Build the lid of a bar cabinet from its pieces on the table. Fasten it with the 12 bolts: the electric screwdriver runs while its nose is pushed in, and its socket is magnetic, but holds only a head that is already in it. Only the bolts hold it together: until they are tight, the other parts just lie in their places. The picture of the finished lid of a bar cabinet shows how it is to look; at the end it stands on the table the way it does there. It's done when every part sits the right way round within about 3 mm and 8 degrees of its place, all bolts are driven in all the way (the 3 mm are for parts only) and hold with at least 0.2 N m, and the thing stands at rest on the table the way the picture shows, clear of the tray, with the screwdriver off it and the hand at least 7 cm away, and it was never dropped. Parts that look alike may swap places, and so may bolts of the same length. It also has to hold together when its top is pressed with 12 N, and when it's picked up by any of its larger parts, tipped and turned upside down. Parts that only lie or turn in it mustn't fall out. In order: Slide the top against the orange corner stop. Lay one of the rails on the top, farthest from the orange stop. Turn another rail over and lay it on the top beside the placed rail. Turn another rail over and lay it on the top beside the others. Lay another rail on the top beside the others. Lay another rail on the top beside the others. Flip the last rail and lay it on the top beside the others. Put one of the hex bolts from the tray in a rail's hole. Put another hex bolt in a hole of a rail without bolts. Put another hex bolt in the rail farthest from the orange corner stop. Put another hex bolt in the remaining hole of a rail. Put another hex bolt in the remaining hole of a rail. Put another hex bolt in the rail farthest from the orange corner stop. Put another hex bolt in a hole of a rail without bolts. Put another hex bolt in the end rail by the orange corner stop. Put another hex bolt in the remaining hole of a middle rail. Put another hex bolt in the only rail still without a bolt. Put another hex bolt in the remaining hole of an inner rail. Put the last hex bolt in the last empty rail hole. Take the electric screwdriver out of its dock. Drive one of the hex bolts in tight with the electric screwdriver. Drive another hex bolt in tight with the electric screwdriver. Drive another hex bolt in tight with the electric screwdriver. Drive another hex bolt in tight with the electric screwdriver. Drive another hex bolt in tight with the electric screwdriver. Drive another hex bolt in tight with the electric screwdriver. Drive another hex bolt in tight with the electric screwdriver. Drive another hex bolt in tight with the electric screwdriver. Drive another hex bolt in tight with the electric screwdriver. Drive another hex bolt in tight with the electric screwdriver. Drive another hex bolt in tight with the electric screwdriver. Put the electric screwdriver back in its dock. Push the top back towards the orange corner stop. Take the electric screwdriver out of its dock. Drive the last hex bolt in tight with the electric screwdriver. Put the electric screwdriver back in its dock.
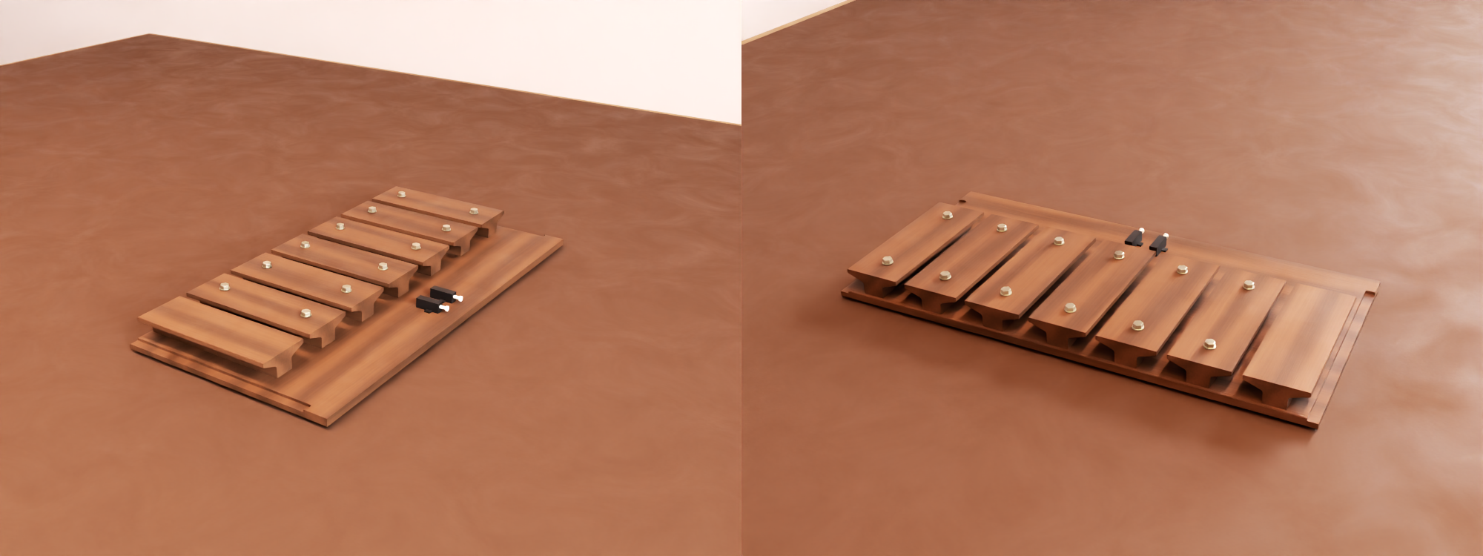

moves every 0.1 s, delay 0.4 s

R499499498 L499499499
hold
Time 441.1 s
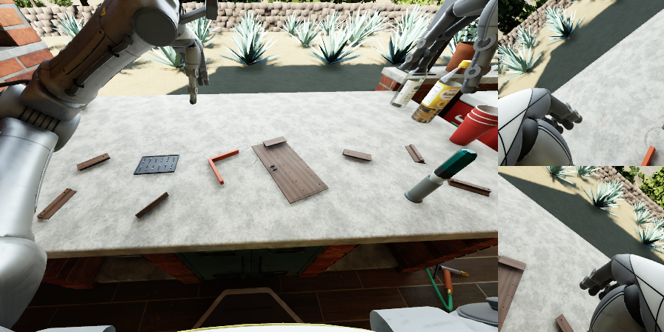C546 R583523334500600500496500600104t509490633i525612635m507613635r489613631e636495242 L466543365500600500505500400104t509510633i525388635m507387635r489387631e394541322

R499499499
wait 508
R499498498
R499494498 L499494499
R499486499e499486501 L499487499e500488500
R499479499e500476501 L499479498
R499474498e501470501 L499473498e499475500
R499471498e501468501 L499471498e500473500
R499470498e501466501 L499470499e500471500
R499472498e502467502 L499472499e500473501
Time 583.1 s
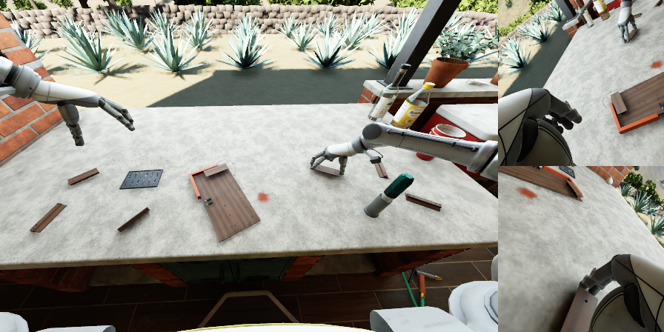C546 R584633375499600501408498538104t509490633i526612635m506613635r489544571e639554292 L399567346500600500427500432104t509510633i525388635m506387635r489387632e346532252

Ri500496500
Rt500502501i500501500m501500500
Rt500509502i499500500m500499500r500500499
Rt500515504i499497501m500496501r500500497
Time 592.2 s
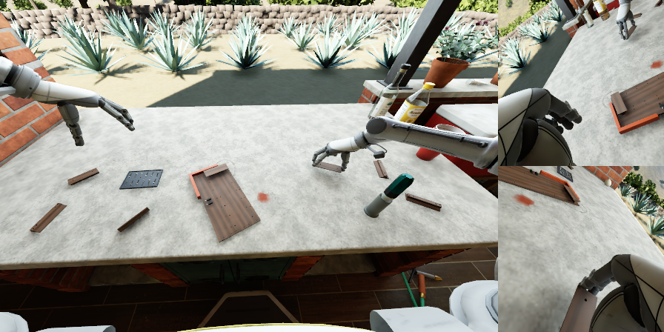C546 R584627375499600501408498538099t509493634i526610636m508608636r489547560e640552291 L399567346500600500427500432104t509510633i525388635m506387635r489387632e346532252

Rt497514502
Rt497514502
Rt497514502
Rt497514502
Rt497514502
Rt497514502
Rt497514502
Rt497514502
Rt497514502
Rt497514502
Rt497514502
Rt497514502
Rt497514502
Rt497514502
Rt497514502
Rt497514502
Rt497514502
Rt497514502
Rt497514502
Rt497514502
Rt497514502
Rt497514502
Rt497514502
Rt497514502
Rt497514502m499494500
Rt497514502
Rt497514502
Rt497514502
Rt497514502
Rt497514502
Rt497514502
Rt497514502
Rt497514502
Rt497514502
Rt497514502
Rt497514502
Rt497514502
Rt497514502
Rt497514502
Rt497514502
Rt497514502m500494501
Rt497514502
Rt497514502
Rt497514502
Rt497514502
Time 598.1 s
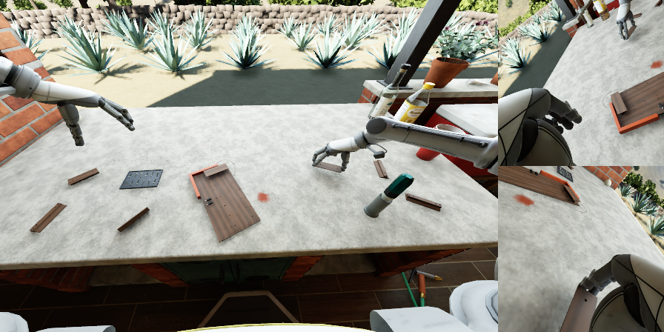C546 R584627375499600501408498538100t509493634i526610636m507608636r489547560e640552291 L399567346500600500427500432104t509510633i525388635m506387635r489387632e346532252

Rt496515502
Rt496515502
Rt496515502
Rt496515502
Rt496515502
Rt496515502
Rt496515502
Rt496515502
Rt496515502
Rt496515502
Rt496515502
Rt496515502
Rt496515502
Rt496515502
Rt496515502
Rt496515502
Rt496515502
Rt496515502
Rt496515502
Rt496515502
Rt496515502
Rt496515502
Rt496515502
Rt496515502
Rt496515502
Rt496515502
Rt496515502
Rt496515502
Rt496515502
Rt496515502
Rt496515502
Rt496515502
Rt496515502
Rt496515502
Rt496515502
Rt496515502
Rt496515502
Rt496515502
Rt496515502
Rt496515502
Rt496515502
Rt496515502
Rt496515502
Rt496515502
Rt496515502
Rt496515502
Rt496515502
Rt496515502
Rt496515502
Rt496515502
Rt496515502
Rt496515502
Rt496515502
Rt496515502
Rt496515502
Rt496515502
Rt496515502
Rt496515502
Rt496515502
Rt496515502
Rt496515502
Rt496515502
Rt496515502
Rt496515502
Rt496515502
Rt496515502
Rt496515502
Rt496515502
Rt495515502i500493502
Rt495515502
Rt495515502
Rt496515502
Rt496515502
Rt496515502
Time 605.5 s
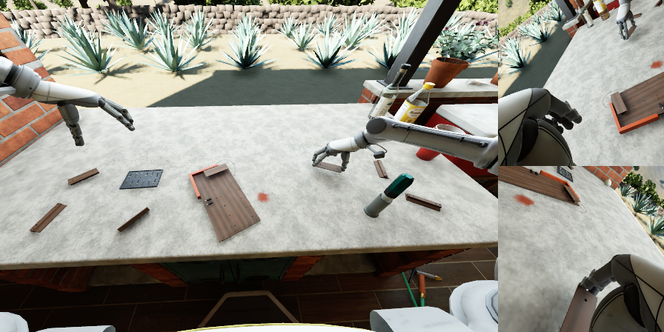C546 R584627375499600501408498538099t509493634i526609636m507608636r489547560e640552291 L399567346500600500427500432104t509510633i525388635m506387635r489387632e346532252

Rt496515502
Rt496515502
Rt496515502
Rt496515502
Rt496515502
Rt496515502
Rt496515502
Rt496515502
Rt496515502
Rt496515502
Rt496515502
Rt496515502
Rt496515502
Rt496515502m500494500
Rt496515502
Rt496515502
Rt496515502
Rt496515502
Rt496515502
Rt496515502
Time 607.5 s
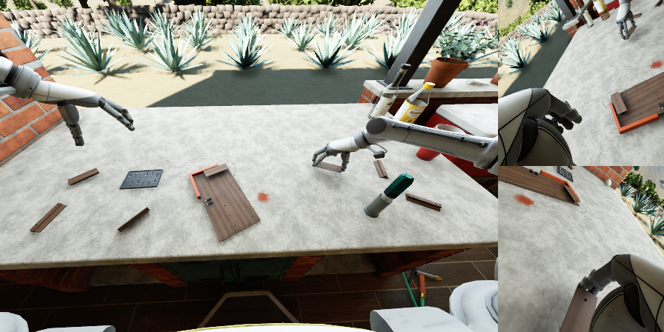C546 R584627375499600501408498538099t509493634i527609636m508608636r489547560e640552291 L399567346500600500427500432104t509510633i525388635m506387635r489387632e346532252

Rt496515502
Rt497515502
Rt497515502
Rt497515502
Rt497515502i499493501
Rt497515502
Rt497514502
Rt497514502i499494502
Rt497514502
Rt497514502
Rt497514502
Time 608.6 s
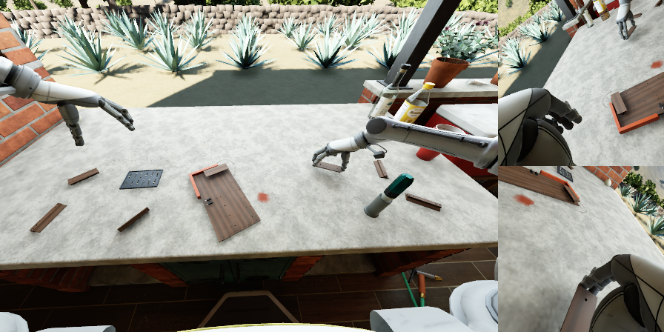C546 R584627375499600501408498538099t509494634i526609636m508609636r489547560e640552291 L399567346500600500427500432104t509510633i525388635m506387635r489387632e346532252

Rt497514502
Rt497514502
Rt497514502
Rt497514502
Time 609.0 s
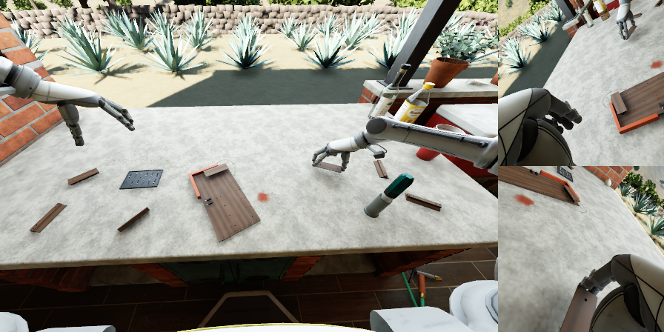C546 R584627375499600501408498538099t509494634i526610636m507609636r489547560e640552291 L399567346500600500427500432104t509510633i525388635m506387635r489387632e346532252

Rt497514502
Rt497514502
Rt497514502
Rt497514502
Rt497514502
Rt497514502
Rt497514502
Rt497514502
Rt497514502
Rt497514502
Rt497514502
Rt497514502
Rt497514502
Rt497514502
Rt497514502
Rt497514502
Rt497514502
Rt497514502
Rt497514502
Rt497514502
Rt497514502
Rt497514502
Rt497514502
Rt497514502
Rt497514502
Rt497514502
Rt497514502
Rt497514502
Rt497514502
Rt497514502
Rt497514502
Rt497514502i500493502
R500497499t497514502
R500492499t497514502
R497485498499501500500t497514502
R493478497496502500500t497514502
R486472496492503499500t497514502e494486510
R478465496488505499500t497514502
R473461495485507499500t497514502
R472460493483508499500t497514502
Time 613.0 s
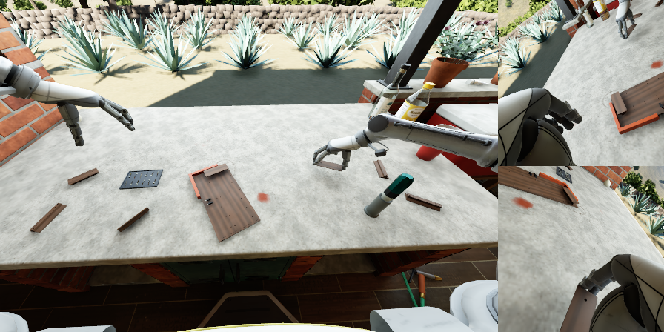C546 R584624375499600501408499539099t509494634i527610636m508609636r489547560e640550290 L399567346500600500427500432104t509510633i525388635m506387635r489387632e346532252

R471458493483507500500t497514502i499493502
R471459493483507500500t497514502
R472461493483508499500t497514502e481484521
R473463492483508499500t497514502
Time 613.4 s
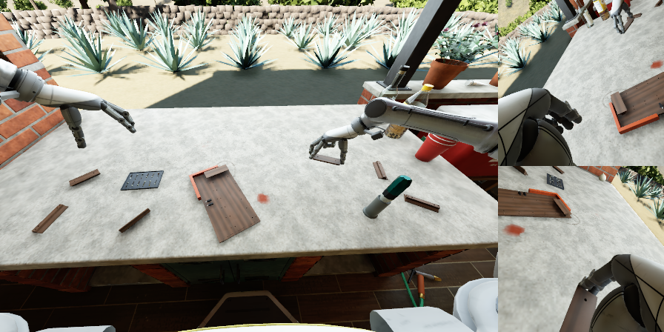C546 R575612373499599484411507545099t509494634i527610636m508609636r489547560e637545295 L399569346500600500427500432104t509510633i525388635m506387635r489387632e346532252

R473464492483507500500t497514502
R472464492483507500500t497514502
R472466491483507499500t497514502
R473467491483508499500t497514502
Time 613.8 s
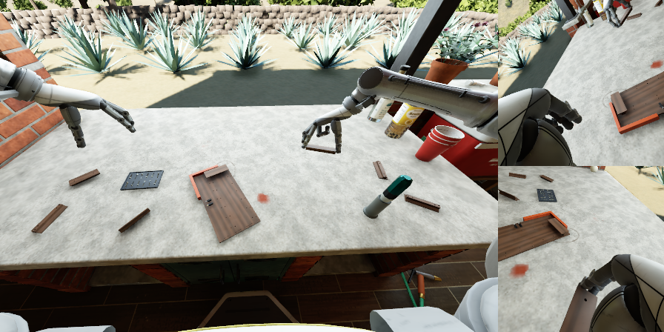C546 R563593369497591460417520552099t509494634i526610636m508609636r489547560e631538303 L399567346500600500427500432104t509510633i525388635m506387635r489387632e346532252

R474468491483508500500t498514502e481487516
R474469491483507500500t498514502
R473470491483507500500t498514502
R472472492483508499500t498514502
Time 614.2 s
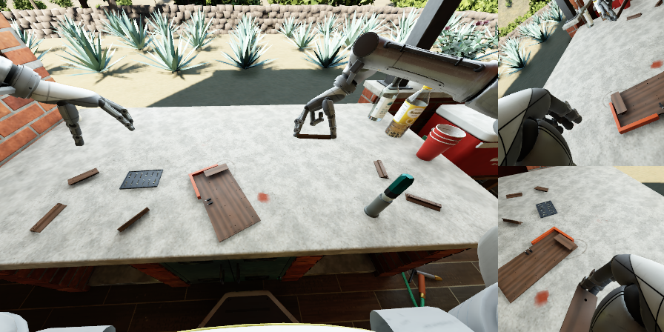C546 R550577365493578438424535554099t509494634i526610636m508609636r489547560e623532311 L399567346500600500427500432104t509510633i525388635m506387635r489387632e346532252

R474473492484507499500t498514502
R477475492486506500500t498514502
R482479493488506500500t498514502m499493501
R489485494492504500500t498514502
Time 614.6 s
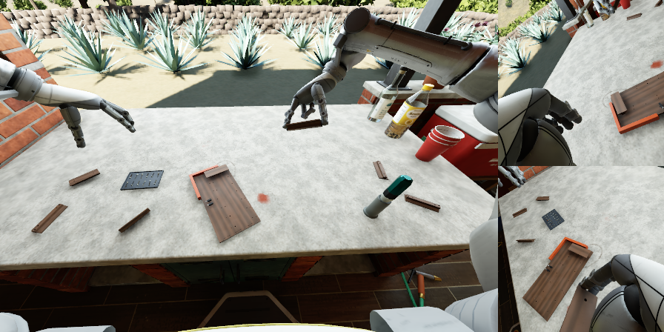C546 R538564360485560421430550551099t509494634i526609636m508609636r489547560e615528316 L399568346500600500427500432104t509510633i525388635m506387635r489387632e346532251

R495491496495502500500t498514502
R498496497t498514502 L501499499
Rt498514502
Rt498514502
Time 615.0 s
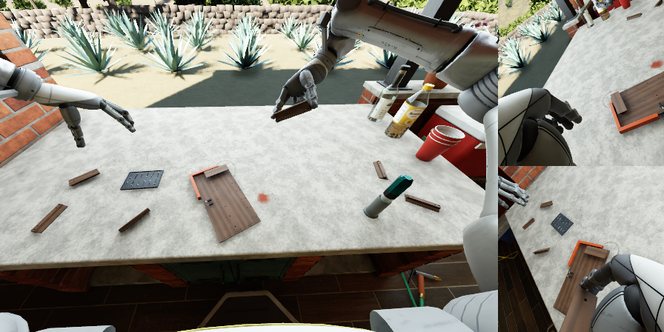C546 R527553357478542412436561546099t509494634i526609636m507608636r489547560e609525320 L399568346500600500427500432104t509510633i525388635m506387635r489387632e346532251

Rt498514502
Rt498514502m500494500
Rt498514502
Rt498514502
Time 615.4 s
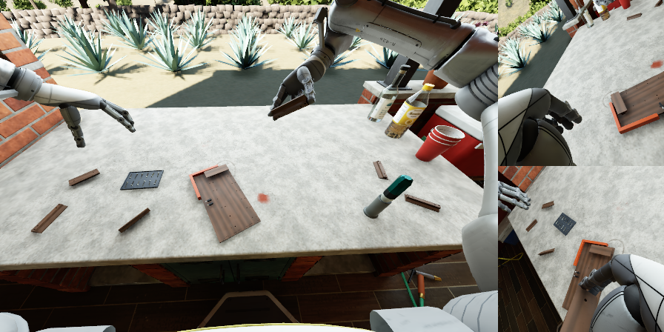C546 R526550356476538411437564544099t509493634i526609636m507608636r489547560e608524320 L399568346500600500427500432104t509510633i525388635m506387635r489387632e346532251

Rt498514502
Rt498514502
Rt498514502
Rt498514502
Rt498514502
Rt498514502
Rt498514502
Rt498514502
Rt498514502
Rt498514502
Rt498514502
Rt498514502
Rt498514502
Rt498514502
Rt497514502
Rt497514502
Rt497514502
Rt497514502
Rt497514502
Rt497514502
Rt497514502
Rt497514502
Rt497514502
Rt497514502
Rt497514502
Rt497514502
Rt497514502
Rt497514502
Rt497514502
Rt497514502
Rt497514502
Rt497514502
Rt497514502
Rt497514502
Rt497514502
Rt497514502
Rt497514502
Rt497514502
Rt497514502
Rt497514502
Rt497514502
Rt497514502
Rt497514502
Rt497514502
Rt497514502
Rt497514502
Rt497514502
Rt497514502
Rt497514502
Rt497514502
Rt497514502
Rt497514502
Rt497514502
Rt497514502
Rt497514502
Rt497514502
Rt497514502
Rt497514502
Rt497514502
Rt497514502
Rt497514502
Rt497514502
Rt497514502
Rt497514502
Rt497514502
Rt497514502i499494501
Rt497514502m501494500
Rt497514502
Rt497515502
Rt497515502
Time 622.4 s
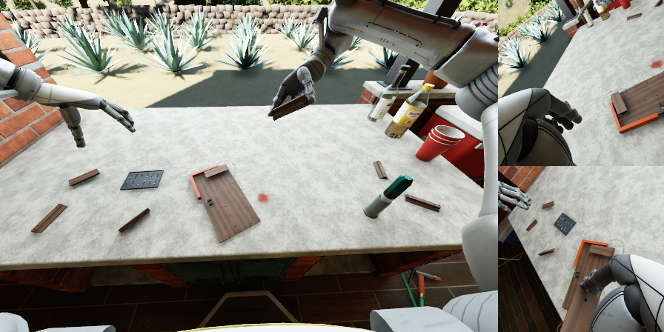C546 R526550356476538411437564544099t509493634i526609636m507608636r489547560e608524320 L399568346500600500427500432104t509510633i525388635m506387635r489387632e346532251

Rt497516502i499496501
Rt497516502
Rt497516502
Rt497516502
Rt497516502m500495500
Rt497516502
Rt498516503
Rt498516503
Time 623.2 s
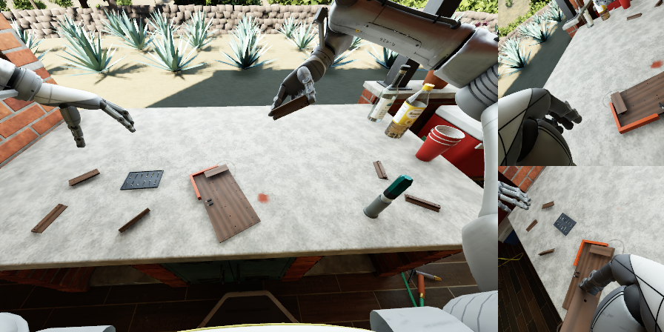C546 R526550356476538411437564544099t509493633i526608636m508607636r489547560e608524320 L399568346500600500427500432104t509510633i525388635m506387635r489387632e346532251

Rt498516503
Rt498516502
Rt498516502m499495501
Rt498516502
Rt498516502
Rt498515502
Rt498515502
Rt498515502
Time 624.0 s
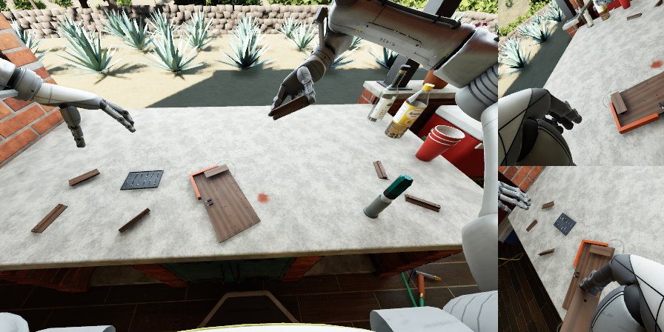C546 R526550356476538411437564544099t509493634i526608636m507608636r489547560e608524320 L399568346500600500427500432104t509510633i525388635m506387635r489387632e346532251

Rt498516502
Rt498516502i500496501
Rt497516502
Rt497515502
Rt497515502
Rt497515502
Rt497515502
Rt497515502
Rt497516502
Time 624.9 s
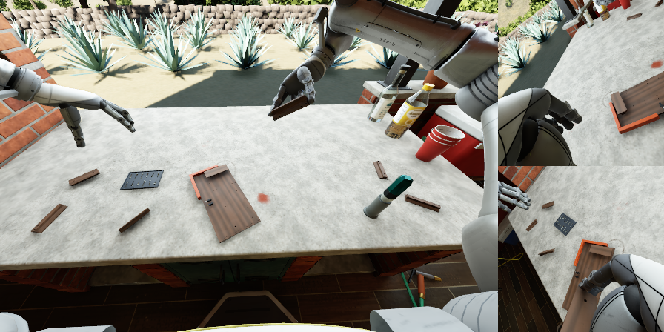C546 R526550356476538411437564544099t509493633i526608636m507608636r489547560e608524320 L399568346500600500427500432104t509510633i525388635m506387635r489387632e346532251

Rt497516502
Rt497516502
Rt497516502
Rt497516502m501495500
Rt497516502
Rt497516502
Rt497516502m500495500
Rt497516502
Rt497516502
Rt497516502
Rt497516502
Rt497516502
Rt497516502
Rt497516502
Rt497516502
Rt497516502
Rt497516502
Rt498516502
Rt498516502
Rt498516502
Rt498515502m499494500
Rt498515502
Rt498516502
Rt498516502
Rt498516502
Rt498516502
